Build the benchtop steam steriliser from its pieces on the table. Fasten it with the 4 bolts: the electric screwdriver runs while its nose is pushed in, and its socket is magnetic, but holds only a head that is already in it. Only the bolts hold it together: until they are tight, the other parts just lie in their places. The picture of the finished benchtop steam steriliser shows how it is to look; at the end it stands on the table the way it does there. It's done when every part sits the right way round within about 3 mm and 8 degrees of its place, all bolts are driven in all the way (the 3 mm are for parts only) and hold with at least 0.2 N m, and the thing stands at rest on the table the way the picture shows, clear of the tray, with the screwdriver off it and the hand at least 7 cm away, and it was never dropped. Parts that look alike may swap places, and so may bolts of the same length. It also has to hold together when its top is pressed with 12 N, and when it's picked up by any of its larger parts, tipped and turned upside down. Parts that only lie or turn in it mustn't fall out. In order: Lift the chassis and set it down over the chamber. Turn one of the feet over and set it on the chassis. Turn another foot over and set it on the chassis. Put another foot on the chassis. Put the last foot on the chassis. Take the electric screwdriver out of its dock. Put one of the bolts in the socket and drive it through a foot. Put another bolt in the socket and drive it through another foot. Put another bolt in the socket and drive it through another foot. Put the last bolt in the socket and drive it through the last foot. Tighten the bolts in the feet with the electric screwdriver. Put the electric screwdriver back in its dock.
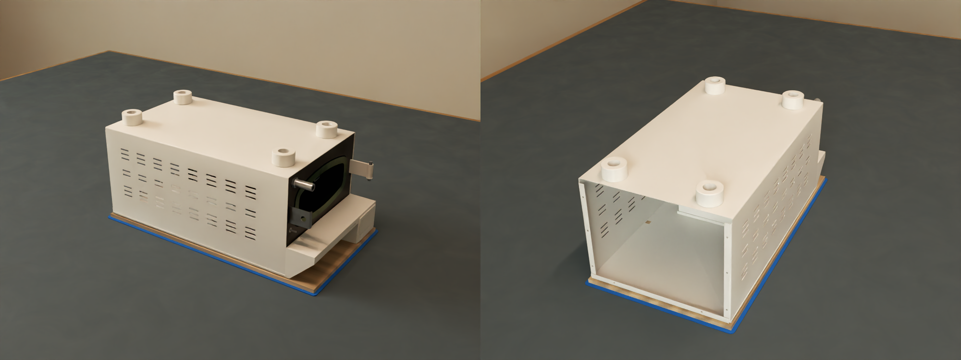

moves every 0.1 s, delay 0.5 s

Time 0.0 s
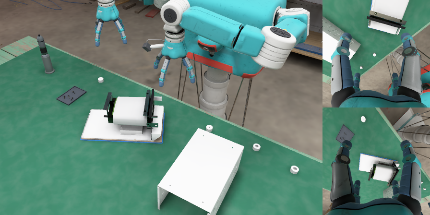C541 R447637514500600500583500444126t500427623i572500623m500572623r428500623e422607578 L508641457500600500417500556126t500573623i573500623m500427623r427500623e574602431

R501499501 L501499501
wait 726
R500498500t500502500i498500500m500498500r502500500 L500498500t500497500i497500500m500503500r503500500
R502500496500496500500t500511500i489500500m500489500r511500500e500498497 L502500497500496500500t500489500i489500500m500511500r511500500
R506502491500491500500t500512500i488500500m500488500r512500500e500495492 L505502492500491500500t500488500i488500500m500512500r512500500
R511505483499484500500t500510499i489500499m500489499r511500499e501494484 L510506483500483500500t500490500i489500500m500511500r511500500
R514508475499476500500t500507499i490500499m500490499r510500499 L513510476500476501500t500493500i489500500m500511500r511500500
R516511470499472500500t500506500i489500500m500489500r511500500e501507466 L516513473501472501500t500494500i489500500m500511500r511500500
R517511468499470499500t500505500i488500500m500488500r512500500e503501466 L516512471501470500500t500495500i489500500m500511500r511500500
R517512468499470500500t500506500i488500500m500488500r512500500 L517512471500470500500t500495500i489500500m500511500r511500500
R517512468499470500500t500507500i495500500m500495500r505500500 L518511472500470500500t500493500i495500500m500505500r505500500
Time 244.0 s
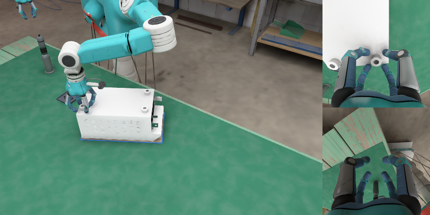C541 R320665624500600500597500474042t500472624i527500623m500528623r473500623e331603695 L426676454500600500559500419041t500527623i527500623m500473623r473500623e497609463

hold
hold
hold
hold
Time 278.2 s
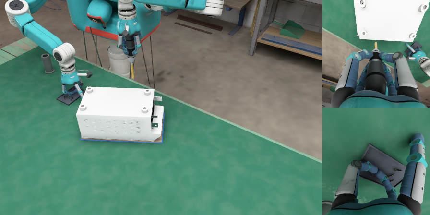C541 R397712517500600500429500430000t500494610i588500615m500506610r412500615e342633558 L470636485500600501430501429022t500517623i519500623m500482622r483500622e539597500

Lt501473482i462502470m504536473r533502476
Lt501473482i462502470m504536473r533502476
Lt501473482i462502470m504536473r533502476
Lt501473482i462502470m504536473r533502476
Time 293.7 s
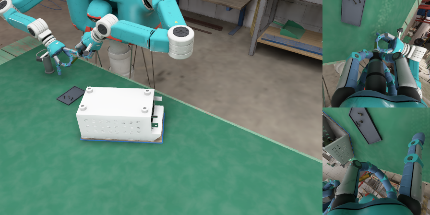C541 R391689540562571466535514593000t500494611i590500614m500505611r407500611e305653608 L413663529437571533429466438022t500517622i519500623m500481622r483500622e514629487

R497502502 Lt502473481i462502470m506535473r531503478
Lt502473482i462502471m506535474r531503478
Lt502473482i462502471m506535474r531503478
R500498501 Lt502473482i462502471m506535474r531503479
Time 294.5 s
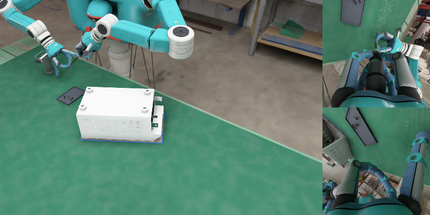C541 R388692542562571466535514593000t500494611i594500611m500505611r407500612e304653611 L413663529437571533429466438022t500517623i519500623m500481622r483500622e514629487

Lt502473482i462502471m506535474r531503479
Lt502473482i462502471m506535474r531503478
Lt502473482i462502471m506535474r531503479
Lt502473482i462502471m506535474r531503479
Lt502473482i462502471m506535474r531503479
Lt502473482i462502471m506535474r531503479
Lt502473482i462502471m506535474r531503479
Lt502473482i462502471m506535474r531503479
Lt502473482i462502471m506535474r531503479
Lt502473482i462502471m506535474r531503479
Lt502473482i462502471m506535474r531503479
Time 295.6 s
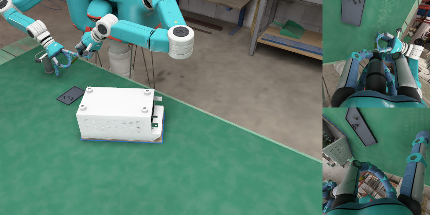C541 R388692542562571466535514593000t500494611i594500611m500505611r407500612e304653611 L413663529437571533429466438022t500517623i519500623m500481622r483500622e514629487

Lt502473482i462502471m506535474r531503479
Lt502473482i462502471m506535474r531503479
Lt502473482i462502471m506535474r531503479
Lt502473482i462502471m506535474r531503479
Lt502473482i462502471m506535474r531503479
Lt502473482i462502471m506535474r531503479
Lt502473482i462502471m506535474r531503479
Lt502473482i462502471m506535474r531503479
Lt502473482i462502471m506535474r531503479
Lt502473482i462502471m506535474r531503479
Lt502473482i462502471m506535474r531503479
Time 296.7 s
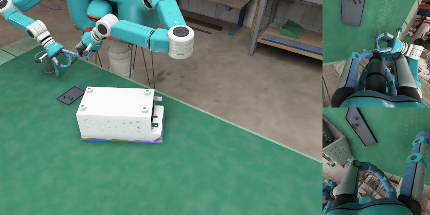C541 R388692542562571466535514593000t500494611i594500611m500505611r407500612e304653611 L413663529437571533429466438022t500517623i519500623m500481622r483500622e514629487

Lt502473482i462502471m506535474r531503479
Lt502473482i462502471m506535474r531503479
Lt502473482i462502471m506535474r531503479
Lt502473482i462502471m506535474r531503479
Lt502473482i462502471m506535474r531503479
Lt502473482i462502471m506535474r531503479
Lt502473482i462502471m506535474r531503479
Lt502473482i462502471m506535474r531503479
Lt502473482i462502471m507535474r531503479
Lt502473482i462502471m507535474r531503479
Lt502473482i462502471m507535474r531503479
Lt502473482i462502471m507535474r531503479
Lt502473482i462502471m507535474r531503479
Lt502473482i462502471m507535474r531503479
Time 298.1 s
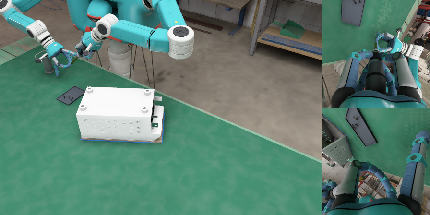C541 R388692542562571466535514593000t500494611i594500611m500505611r407500612e304653611 L413663529437571533429466438022t500517623i519500623m500481622r483500622e514629487

Lt502473482i462502471m507535474r531503479
Lt502473482i462502471m507535474r531503479
Lt502473482i462502471m507535474r531503479
Lt502473482i462502471m507535474r531503479
Lt502473482i462502471m507535474r531503479
Lt502473482i462502471m507535474r531503479
Lt502473482i462502471m507535474r531503479
Lt502473482i462502471m507535474r531503479
Lt502473482i462502471m507535474r531503479
Lt502473482i462502471m507535474r531503479
Lt502473482i462502471m507535474r531503479
Lt502473482i462502471m507535474r531503479
Lt502473482i462502471m507535474r531503479
Lt502473482i462502471m507535474r531503479
Lt502473482i462502471m507535474r531503479
Lt502473482i462502471m507535474r531503479
Lt502473482i462502471m507535474r531503479
Lt502473482i462502471m507535474r531503479
Lt502473482i462502471m507535474r531503479
Lt502473482i462502471m507535474r531503479
Lt502473482i462502471m507535474r531503479
Lt502473482i462502471m507535474r531503479
Lt502473482i462502471m507535474r531503479
Lt502473482i462502471m507535474r531503479
Lt502473482i462502471m507535474r531503479
Lt502473482i462502471m507535474r531503479
Lt502473482i462502471m507535474r531503479
Lt502473482i462502471m507535474r531503479
Lt502473482i462502471m507535474r530503479
Lt502473482i462502471m507535474r530503479
Lt502473482i462502471m507535474r530503479
Lt502473482i462502471m507535474r531503479
Lt502473482i462502471m507535474r530503479
Lt502473482i462503471m507535474r530503479
Lt502473482i462503471m507535474r530503479
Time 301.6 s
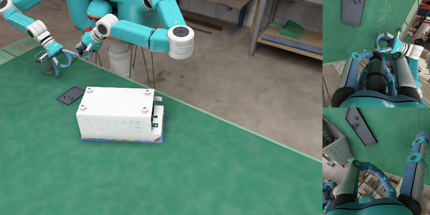C541 R388692542562571466535514593000t500494611i594500611m500505611r407500612e304653611 L413663529437571533429466438022t500517623i519500623m500481622r483500622e514629487

Lt502473482i462503471m507535474r530503479
Lt502473482i462503471m507535474r530503479
Lt502473482i462503471m507535474r530503479
Lt502473482i462503471m507535474r530503479
Lt502473482i462503471m507535474r530503479
Lt502473482i462503471m507535474r530503479
Lt502473482i462503471m507535474r530503479
Lt502473482i462503471m507535474r530503479
Lt502473482i462503471m507535474r530503479
Lt502473482i462503471m507535474r530503479
Lt502473482i462503471m507535474r530503479
Lt502473482i462503471m507535474r530503479
Lt502473482i462503471m507535474r530503479
Lt502473482i462503471m507535474r530503479
R500498501t500502498m500497498 Lt502473482i462503471m507535474r530503479
R497495502t500507494i499500501m500489492r499500499 L504494499t502473482i462503471m507535474r530503479
R494491504t500513489i497500502m500482483r501500501 L508490497t502473482i462503471m507535474r530503479
R490486507t500516485i495500504m500479477r504500503 L514483494t502473482i462503471m507535474r530503479
R487482508499498502500t500515486i495500504 L519477491t502473482i462503471m507535474r530503479
R489485503496493506500t500510490i499500501m500484484r501500501 L523474489500499499500t502473482i462503471m507535474r530503479
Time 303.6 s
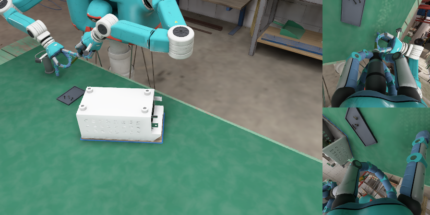C541 R388692542562571466535514593000t500495611i594500611m500505611r407500612e304653611 L413663529437571533429466438022t500517623i519500623m500481622r483500622e514629487

R494491496493488510500t500501497i504500497m500495495r496500496 L525474488501498498500t502473482i462503471m507535474r530503479
R500499489490482514500t500495501m500505501r493500495 L527478484504494493500t502473482i462503471m507535474r530503479
R505503485488477517500t500494502m500506502r497500497 L529482480506488488500t502473482i462503471m507535474r530503479
R506504482488475518500i504500497m500506502r497500497 L532485476507483484500t502473482i462503471m507535474r530503479
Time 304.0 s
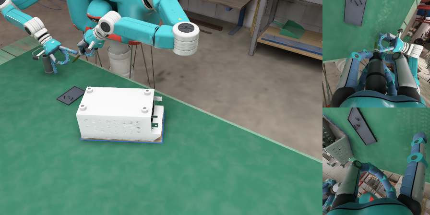C541 R384687544562571467534515593000t500497610i590500614m500504610r411500614e301648614 L418657526437571533430466437022t500517623i519500623m500481622r483500622e521623489

R507505482488474519500t500498501i503500497r497500497e511488463 L534488475508479482500t502473482i462503471m507535474r530503479
R507505482489473518500 L535489474508477481500t502473482i462503471m507535474r530503479
R506505482490472517500i503500497 L534489474507476481500t502473482i462503471m507534474r530503479
R506505482492471517500i502500498 L534489474506476481500t502473482i463503472m507534474r530503479
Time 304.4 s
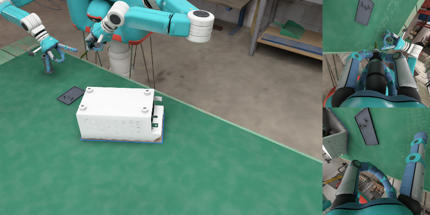C541 R383687539553580472499534594002t500492611i593500611m500507611r407500611e302644606 L432648518443577529435480427022t500517623i519500623m500481622r483500622e533613494

R507505482492471517500 L534489474505475482500t502473482i463503472m507534474r530503479
R507505483493471516500 L534489473504474483500t502473482i462503471m507534474r530503479
R507505483495470515500 L534489474502474483500t502473482i462503471m507534474r530503479
R506505483496469514500i502500498 L534489474501474484500t502473482i462503471m507534474r530503479
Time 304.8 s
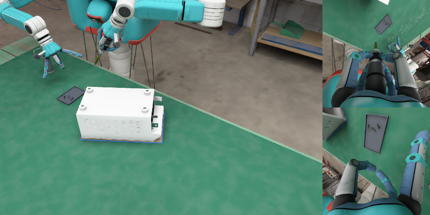C541 R386690531541589479452541577006t500491611i594500611m500510611r404500609e307640591 L447644506458588521462504407022t500517623i519500623m500482622r483500622e541604501

R506505482497469513500 L534490474500473485500t502473482i463503471m507534474r530503479
R507505482498469513500 L534492473498472485500t502473482i463503471m507534474r530503479
R507505482498468513500i502500498 L533493474497473486500t502473482i462503471m507534474r530503479
R507505483500468512500 L530495477496476488500t502473482i462503471m507534474r530503479
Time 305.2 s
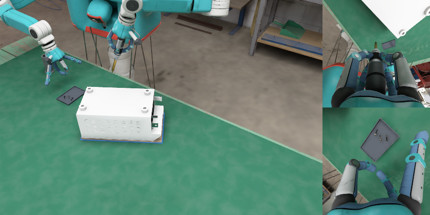C541 R388693524529595485419533549006t500491611i593500611m500510611r404500608e316635577 L461641495473595514498514401022t500517623i519500623m500482622r483500622e545598505

R507505483501469511500i502500498 L526499482496479490500t502473482i462503471m507534474r530503479
R506506484502471510500i502500498 L517502488497486494500t502473482i462503471m507534474r530503479
R505507487502475508500 L509502494499494497500t502473482i462503471m507534474r530503479
R503507492501483505500 L503500499t502473482i462503471m507534474r530503479
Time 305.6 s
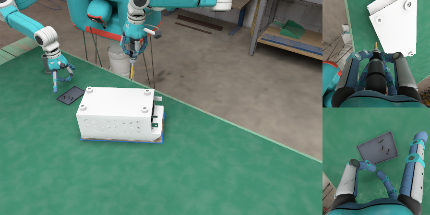C541 R391697515513599494401513498006t500491611i592500612m500510611r404500608e327631565 L477638482493600503545506411022t500517623i519500623m500482622r483500622e547595508

R502506496500491502500 Lt502473482i463503471m507534474r530503479
R501503499500497501500i504500497 L499498501499500500500t502473482i462503471m507534474r530503479
L500498501t502473482i462503471m507534474r530503479
Lt502473482i462503471m507534474r530503479
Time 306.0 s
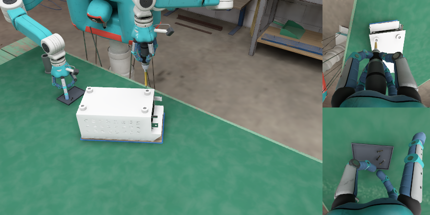C541 R393701509501600500409501459006t500491611i590500614m500510611r404500608e340629558 L484639477501600500560500420022t500517622i519500623m500482622r483500622e548595509

Ri503500497 Lt502473481i463503471m507534474r530503478
Ri503500497 Lt502473481i463503471m507534474r530503478
R500498501i503500497 Lt502473482i462503471m507534474r530503479
Lt502473482i462503471m507534474r530503479
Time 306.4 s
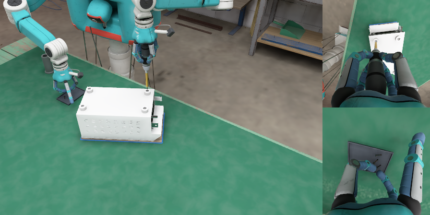C541 R393702508500600500411500455006t500491611i592500612m500510611r404500608e342630557 L484640477501600499560499420022t500517622i519500623m500482622r483500622e548595509

Lt502473482i462503471m507534474r530503479
Lt502473482i463503471m507534474r530503479
Lt502473482i463503471m507534474r530503479
Lt502473482i462503471m507534474r530503479
Lt502473482i462503471m507534474r530503479
Lt502473482i462503471m507534474r530503479
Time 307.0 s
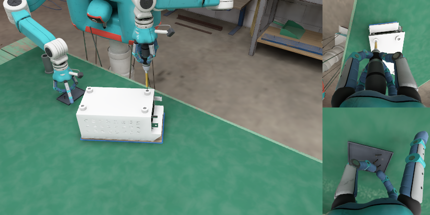C541 R393702508500600500411500455006t500491611i593500611m500510611r404500608e342630557 L484640477501600499560499420022t500517622i519500623m500482622r483500622e548595509

Lt502473482i463503471m507534474r530503479
Lt502473482i463503471m507534474r530503479
Lt502473482i462503471m507534474r530503479
Lt502473482i462503471m507534474r530503479
L500498501t502473482i462503471m507534474r530503479
L500500501t502473482i463503471m507534474r530503479
L500502501t502473482i463503471m507534474r530503479
L501502501t502473482i462503471m507534474r530503479
L501503501t502473482i462503471m507534474r530503479
L500503500t502473482i462503471m507534474r530503479
L500502500t502473482i463503471m507534474r530503479
L500501501t502473482i463503471m507534474r530503479
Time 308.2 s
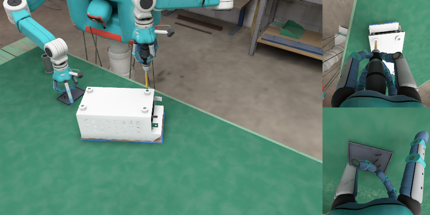C541 R393702508500600500411500455006t500491611i593500611m500510611r404500608e342630557 L484641477501600499560499420022t500517622i519500623m500482622r483500622e548596509

L501500501t502473482i462503471m507534474r530503479
L501500501t502473482i462503471m507534474r530503479
Lt502473482i462503471m507534474r530503479
L500499501t502473482i463503471m507534474r530503479
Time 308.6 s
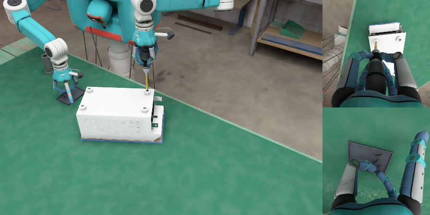C541 R393702508500600500411500455006t500491611i593500611m500510611r404500608e342630557 L484643477501600499560499420022t500517622i519500623m500482622r483500622e548596509

L500500501t502473482i463503471m507534474r530503479
L500501502t502473482i462503471m507534474r530503479
L500501502t502473482i462503471m507534474r530503479
L501500501t502473482i462503471m507534474r530503479
